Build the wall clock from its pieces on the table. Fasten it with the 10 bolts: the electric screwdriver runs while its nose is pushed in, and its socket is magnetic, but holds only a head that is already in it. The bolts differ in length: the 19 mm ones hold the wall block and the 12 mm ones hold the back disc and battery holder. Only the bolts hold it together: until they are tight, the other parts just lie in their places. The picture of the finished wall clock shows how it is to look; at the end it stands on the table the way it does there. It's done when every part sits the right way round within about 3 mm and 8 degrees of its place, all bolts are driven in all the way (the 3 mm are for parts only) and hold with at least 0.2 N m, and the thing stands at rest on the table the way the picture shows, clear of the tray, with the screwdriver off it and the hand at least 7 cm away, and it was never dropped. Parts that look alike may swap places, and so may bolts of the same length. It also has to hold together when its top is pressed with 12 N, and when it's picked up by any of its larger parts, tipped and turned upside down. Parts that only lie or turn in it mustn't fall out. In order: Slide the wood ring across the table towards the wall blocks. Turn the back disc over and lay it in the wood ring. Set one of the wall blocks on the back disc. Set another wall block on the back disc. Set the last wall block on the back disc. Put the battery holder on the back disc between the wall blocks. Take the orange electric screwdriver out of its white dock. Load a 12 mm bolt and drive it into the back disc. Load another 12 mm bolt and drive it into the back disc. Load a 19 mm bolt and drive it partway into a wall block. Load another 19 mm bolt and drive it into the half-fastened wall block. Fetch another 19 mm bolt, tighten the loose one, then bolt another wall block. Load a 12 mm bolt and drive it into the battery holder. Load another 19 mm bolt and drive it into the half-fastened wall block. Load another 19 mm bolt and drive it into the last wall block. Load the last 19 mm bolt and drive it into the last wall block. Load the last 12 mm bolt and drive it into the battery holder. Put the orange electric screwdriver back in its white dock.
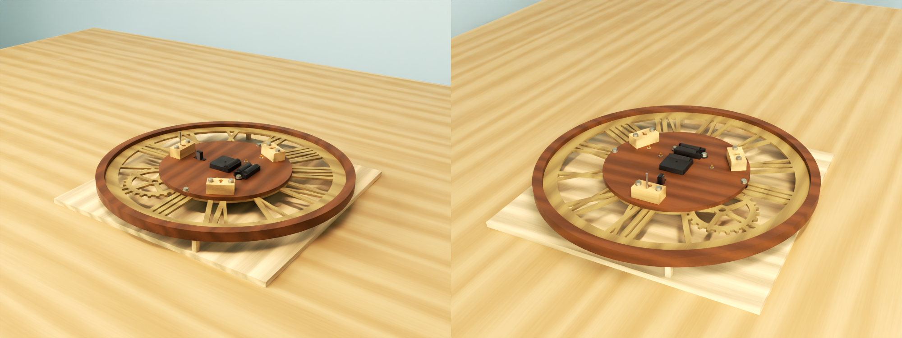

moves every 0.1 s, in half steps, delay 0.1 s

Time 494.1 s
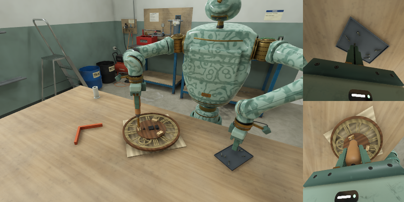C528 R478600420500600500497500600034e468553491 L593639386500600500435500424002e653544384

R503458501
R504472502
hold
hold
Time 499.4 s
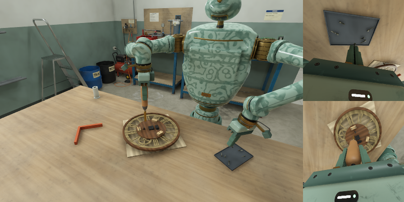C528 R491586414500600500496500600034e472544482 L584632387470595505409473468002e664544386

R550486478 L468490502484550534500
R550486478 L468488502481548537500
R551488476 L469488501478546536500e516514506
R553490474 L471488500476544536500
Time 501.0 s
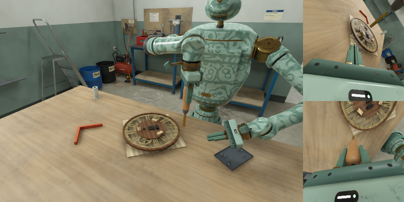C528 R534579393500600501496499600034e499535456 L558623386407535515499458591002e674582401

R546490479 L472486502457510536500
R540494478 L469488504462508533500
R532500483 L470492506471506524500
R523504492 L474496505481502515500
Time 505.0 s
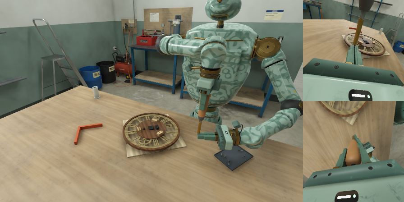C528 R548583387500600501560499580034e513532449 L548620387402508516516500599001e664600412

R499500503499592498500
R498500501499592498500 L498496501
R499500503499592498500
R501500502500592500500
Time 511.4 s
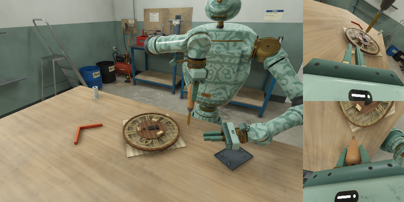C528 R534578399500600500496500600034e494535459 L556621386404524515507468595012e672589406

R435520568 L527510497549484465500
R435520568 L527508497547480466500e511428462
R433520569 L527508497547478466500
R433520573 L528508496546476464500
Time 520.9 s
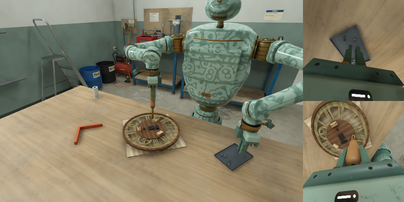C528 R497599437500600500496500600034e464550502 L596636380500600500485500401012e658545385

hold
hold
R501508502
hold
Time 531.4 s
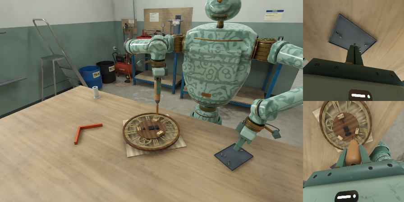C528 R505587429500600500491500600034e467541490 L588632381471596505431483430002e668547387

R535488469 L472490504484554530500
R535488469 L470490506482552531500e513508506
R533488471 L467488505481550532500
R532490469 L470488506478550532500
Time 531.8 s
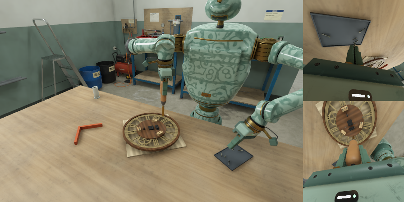C528 R512585423500600500491500600034e471540484 L583631381455589507417462460002e670549388

R532490469 L470490506475548531500
R533490471 L470490506473546532500
R532490469 L471490507469544533500
R532490469 L471490507467542534500
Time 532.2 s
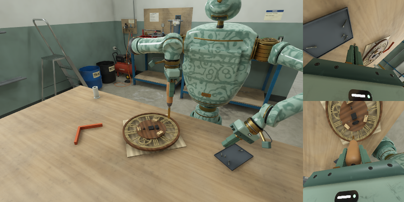C528 R520583415500600500491500600034e478537474 L575629382437577510423436505002e673554390

R534490468 L471490507467542534500
R533488466 L473490506465540533500
R532488469 L472488504460536534500
R533490471 L472486504460534534500
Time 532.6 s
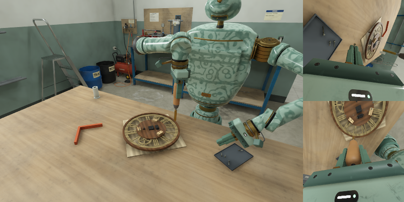C528 R526582409500600500491500600034e483536468 L570627383425565512444427539002e674559392

R533490471 L471486507458532535500
R534490468 L471486507457530536500
R534488468 L472486504454528536500
R535488469 L472486504454526536500
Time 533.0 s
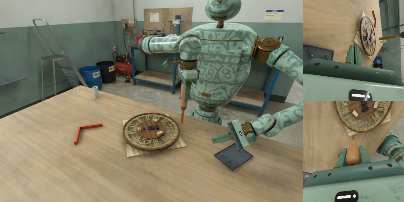C528 R533580402500600500490500600034e490535461 L563624384413548514475434571002e675571396

R533488471 L473488506452522537500
R532488469 L474488508450520536500
R532490469 L473486506450516536500
R530492470 L473486506451514535500
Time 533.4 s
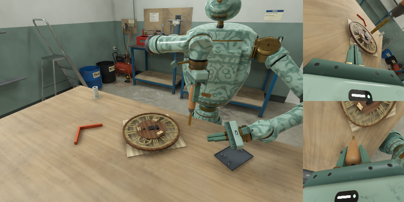C528 R540578395500600500491500600034e499533455 L557622385406529515503461592002e673585403

R528494474 L471488507455512533500
R528496477 L469490508460508529500
R521500481 L472494509470504520500
R516506487 L477496508482502512500
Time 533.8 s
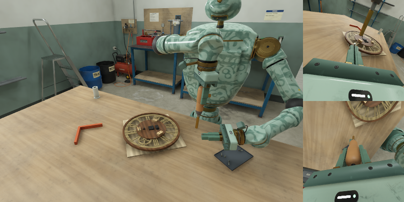C528 R546578389500600500490500600034e509533451 L551620386402512516515494599002e667597411

R508508494 L482498505490500507500
R504506499 L486500504497500502500
hold
hold
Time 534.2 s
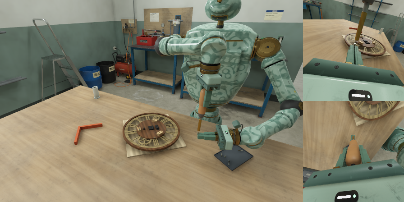C528 R548580387500600500491500600034e511534449 L547620387402509516516501599002e663600413

L501498502
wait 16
R501498502
R500504500
R500510500
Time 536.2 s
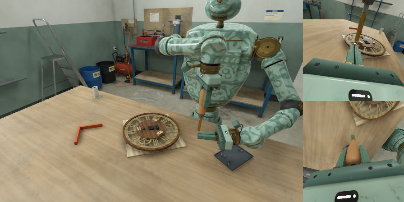C528 R548580387500600500491500600034e511534449 L547620387402509516516500599002e663600412

R500510500
R498510501
R498508501
R498504501500508500500
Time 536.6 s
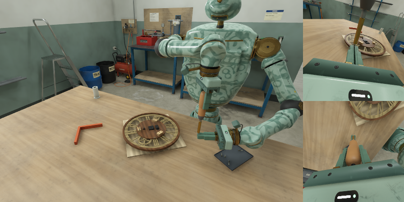C528 R548582387500600500491500600034e511536449 L547620387402509516516500599002e663600412

R500502500501542502500
R502502499501576502500
R500500500500590500500
R501500502498592501500
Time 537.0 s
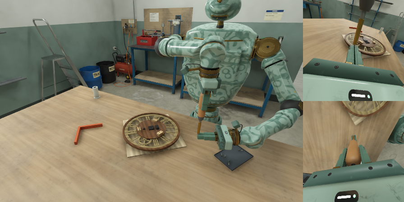C528 R548583387500600500529499596034e512533450 L547620387402510516516500599001e663600412

R501500502500592500500
R501500502500592500500
R501500502500592500500
R502500503500592500500
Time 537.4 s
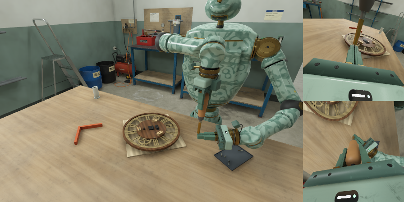C528 R547583387500600500584500555034e512528450 L547620387402510516516500599002e663600412

R502500503500592500500
R504498502500592500500
R500498500502592499500
R497498502501574497500
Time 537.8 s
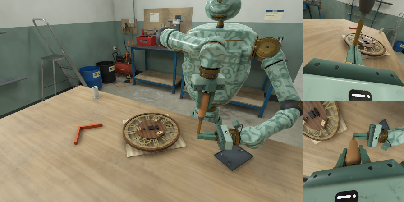C528 R547583387499600499600501497034e513524451 L547620387402509516516500599002e663600412

R499498506499508498500
R501498504500442500500
R500498500503412501500
R498498501502406499500
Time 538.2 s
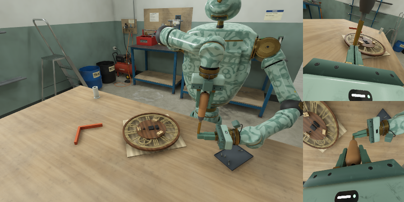C528 R547583388500600499599500487034e513523451 L547620387402509516516500599002e663600412

R499498503500408500500
R502498503501408502500
R501498502501408502500 L501498502
R499500503500408500500
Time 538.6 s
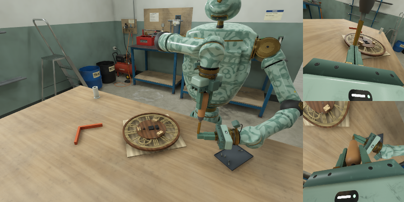C528 R547583387500600499579500561034e511531450 L547620387402509516516500599002e663600412

R499500503500408500500
R501498502501408502500
R503498501501408502500
R501498502500416500500
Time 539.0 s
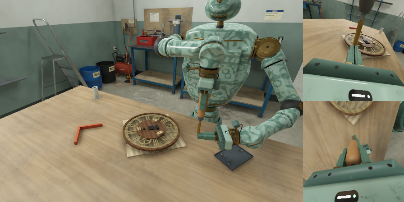C528 R547583387500600500530500596034e511535449 L547620387402509516516500599001e663600412

R501498502500450500500
R499498503500484500500
hold
hold
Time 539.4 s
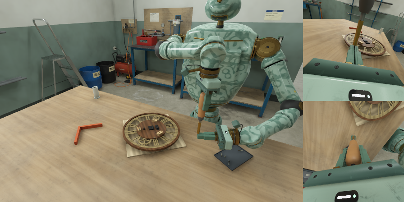C528 R548583387500600500490500600034e511538449 L547620387402509516516500599002e663600412

R500498500
hold
hold
hold
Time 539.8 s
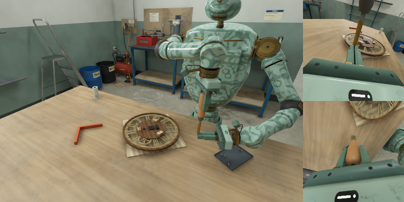C528 R548583387500600500490500600034e512538449 L547620387402509516516500599002e663600412

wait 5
L501498502498500501515
L501498502500500500506
hold
R501492502
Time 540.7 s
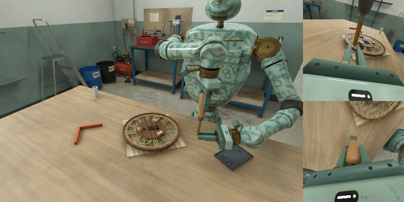C528 R548583387500600500491500600034e512538449 L547619387402509516516501599016e663600412

R501486502
R501478502
R501472502
R501472502
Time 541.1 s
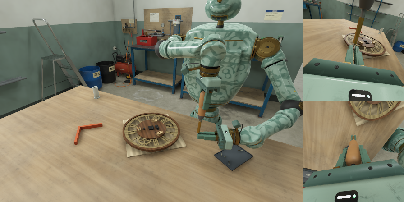C528 R548580387500600500491500600034e512536449 L547619387402509516516500599006e663600412

R501476502
R501484502
hold
hold
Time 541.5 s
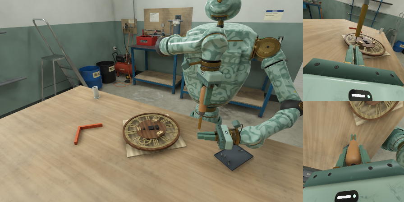C528 R548576387500600500491500600034e513534449 L547620387402509516516500599006e663600412

hold
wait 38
L500500500498500501506
R496496505 L504500499499500498500
R491496508 L512498499501500494500
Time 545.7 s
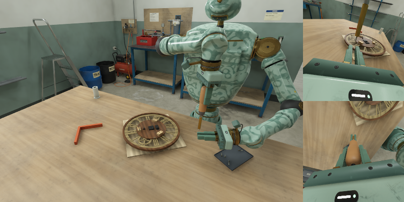C528 R548577387500600500490500600034e512534449 L547620387402509516516501599012e664600412

R479498519 L526500499501500487500
R466504532 L539506501502500477500
R452512547e431504534 L552512502500500464500
R440520557 L562516502499498452500
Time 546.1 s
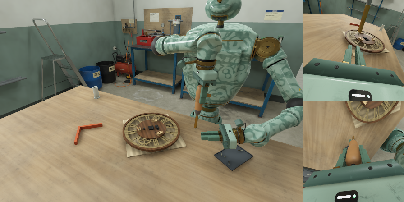C528 R542577392500600500490500600034e502535454 L554621387404522516516498599012e672590407

R431524563 L569518502501496444500
R430528564 L573522502502494441500
R427530563 L576522502500494442500
R427530563 L577522504499494441500
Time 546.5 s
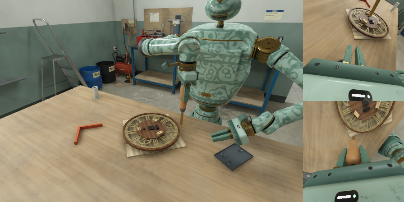C528 R527584405500600499490501600034e484539466 L569625387419558512510492599012e680569398

R430530564 L576522502498492439500
R430528564 L577522499498490439500
R433528559 L577520499496490440500
R438526551 L577518504496490440500
